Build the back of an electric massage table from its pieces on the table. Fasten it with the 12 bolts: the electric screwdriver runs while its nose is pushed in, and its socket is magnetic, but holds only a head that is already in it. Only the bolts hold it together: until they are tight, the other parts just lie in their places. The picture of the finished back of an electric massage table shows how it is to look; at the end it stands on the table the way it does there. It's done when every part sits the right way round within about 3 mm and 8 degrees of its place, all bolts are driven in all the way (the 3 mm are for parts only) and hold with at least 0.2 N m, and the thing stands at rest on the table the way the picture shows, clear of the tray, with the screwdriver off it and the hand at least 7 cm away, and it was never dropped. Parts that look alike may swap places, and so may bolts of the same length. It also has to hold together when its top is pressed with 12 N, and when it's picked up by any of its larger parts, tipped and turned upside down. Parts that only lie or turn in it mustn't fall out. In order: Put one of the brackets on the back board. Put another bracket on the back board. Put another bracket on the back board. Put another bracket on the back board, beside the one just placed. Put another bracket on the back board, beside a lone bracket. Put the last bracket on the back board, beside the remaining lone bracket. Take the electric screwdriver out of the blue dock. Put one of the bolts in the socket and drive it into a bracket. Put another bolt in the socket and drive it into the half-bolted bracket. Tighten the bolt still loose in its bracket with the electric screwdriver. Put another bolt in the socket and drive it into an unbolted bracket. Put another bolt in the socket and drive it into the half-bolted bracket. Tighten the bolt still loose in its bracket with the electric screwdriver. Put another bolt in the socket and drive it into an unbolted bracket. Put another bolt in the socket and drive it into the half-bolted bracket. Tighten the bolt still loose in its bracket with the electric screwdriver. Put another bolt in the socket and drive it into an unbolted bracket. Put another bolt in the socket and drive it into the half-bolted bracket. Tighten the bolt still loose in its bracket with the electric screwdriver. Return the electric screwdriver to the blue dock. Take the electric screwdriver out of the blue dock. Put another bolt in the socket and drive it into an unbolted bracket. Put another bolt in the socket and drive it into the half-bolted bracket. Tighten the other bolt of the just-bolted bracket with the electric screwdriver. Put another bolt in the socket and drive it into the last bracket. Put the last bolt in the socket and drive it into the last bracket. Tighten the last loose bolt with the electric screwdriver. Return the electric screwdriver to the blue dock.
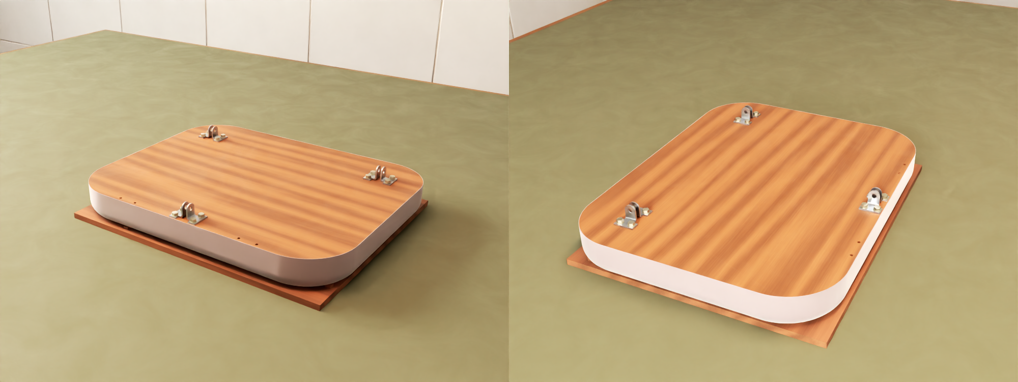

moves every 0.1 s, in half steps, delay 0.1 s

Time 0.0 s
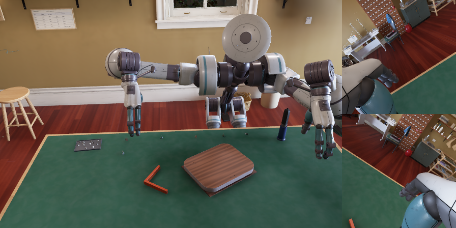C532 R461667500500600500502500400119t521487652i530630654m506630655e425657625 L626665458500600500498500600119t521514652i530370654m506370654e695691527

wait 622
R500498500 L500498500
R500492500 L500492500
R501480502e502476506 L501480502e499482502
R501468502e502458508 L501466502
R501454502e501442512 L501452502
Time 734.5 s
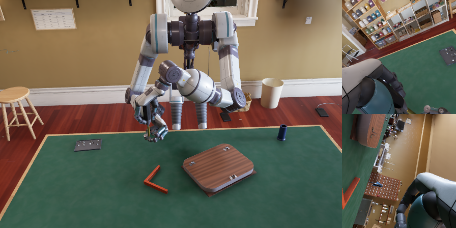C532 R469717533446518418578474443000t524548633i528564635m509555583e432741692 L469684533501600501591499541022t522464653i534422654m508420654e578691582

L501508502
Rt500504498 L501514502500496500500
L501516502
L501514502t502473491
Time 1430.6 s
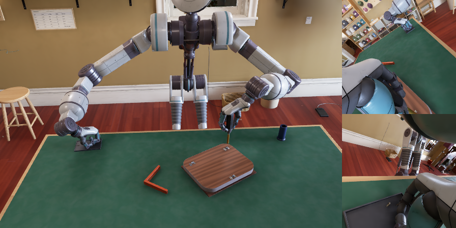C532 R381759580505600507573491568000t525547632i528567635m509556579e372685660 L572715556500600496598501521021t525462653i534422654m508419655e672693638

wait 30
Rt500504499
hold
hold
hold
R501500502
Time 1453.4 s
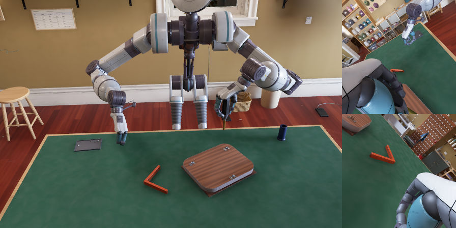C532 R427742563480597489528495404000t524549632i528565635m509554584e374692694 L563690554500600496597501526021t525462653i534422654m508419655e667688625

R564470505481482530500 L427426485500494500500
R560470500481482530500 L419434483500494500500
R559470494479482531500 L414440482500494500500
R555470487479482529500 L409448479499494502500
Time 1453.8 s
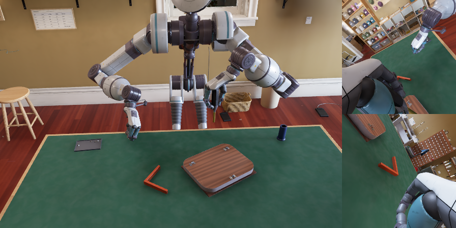C532 R439735562462588473541490409000t524549632i528565635m509554584e377698690 L548676551501600496595500530021t525462653i534422654m508419655e655684608

R550472480476484527500 L407456480499494502500
R546472473476484527500 L403464479498494501500
R545472467474484528500 L401470479498494501500
R541474460472484526500 L399478478498494501500
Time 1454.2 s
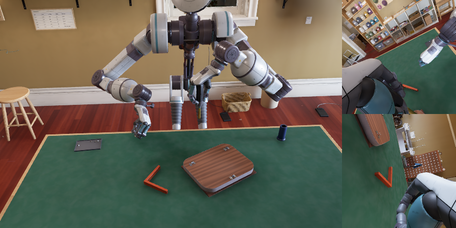C532 R450728556448571452555485418000t524549632i528565635m509554584e385707684 L526667546501600496594500535021t525462653i534422654m508419655e635678590

R539476454471484524500 L399484478499494502500
R538474450471484524500 L397490479499494502500
R538476448469484523500 L399496478498494501500
R538480450468484521500 L399504478498494501500
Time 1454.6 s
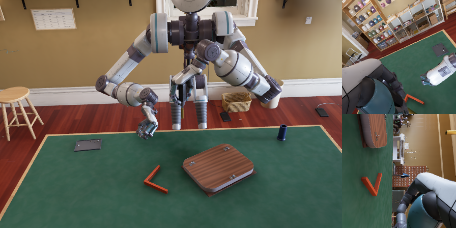C532 R457723546443552437565481426000t524549632i528564635m509554584e390713680 L508665542501600497592501538021t525462653i534422654m508419655e621676582

R537482453468486521500 L399510478498494501500
R536484459470486519500 L399520478499494502500
R534490466471488516500 L403528479499494502500
R529496476476490511500 L412542481499494502500
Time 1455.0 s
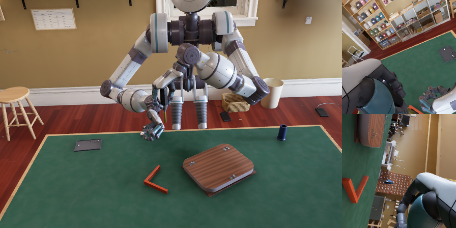C532 R465717536444527421575476438000t524549632i528564635m509554584e399721677 L484668537501600497590500543021t525462653i534422654m508419655e600674576

R521500484484492509500 L421552482498494501500
R512500491491494505500 L438558486498494501500
R505500495 L454556492i498512496
R502502499498498501500 L474546495499496502500
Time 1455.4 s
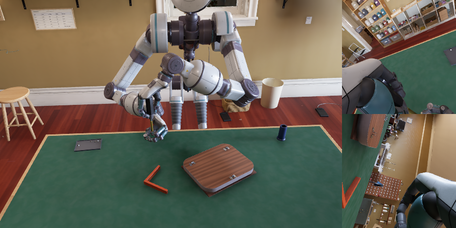C532 R469717533446518418578474443000t524549632i528564635m509554584e402724678 L471679534502600497589500546021t525462653i534422654m508419655e589678576

L489532497
L498516499
hold
hold
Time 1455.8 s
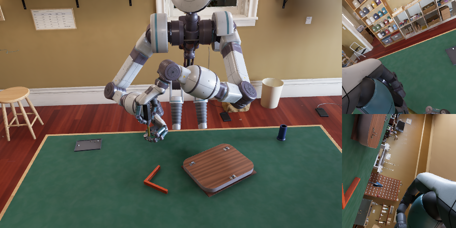C532 R469717533447518417579474444000t524549632i528564635m509554584e402724678 L469684534501600497588501547021t525462653i535422654m508419655e589681577

hold
Re575554546 Le493512506
hold
hold
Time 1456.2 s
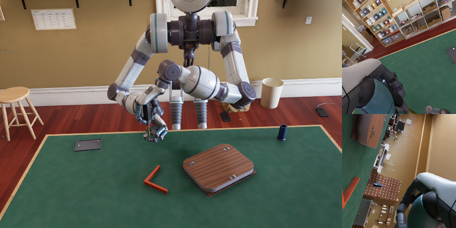C532 R469717533447518417578474444000t524549632i528564635m509554584e407727681 L469684533501600497588501547021t525462653i535422654m508419655e588681577

hold
Ri500498499
hold
hold
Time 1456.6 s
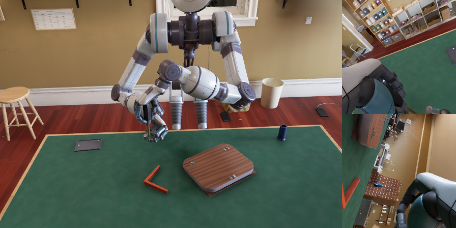C532 R469717533447518417579474444000t524549632i528564635m509554584e412731684 L469684534501600497588501547021t525462653i535422654m508419655e588682578

hold
hold
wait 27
L500498500500498500500
L501502502500494500500
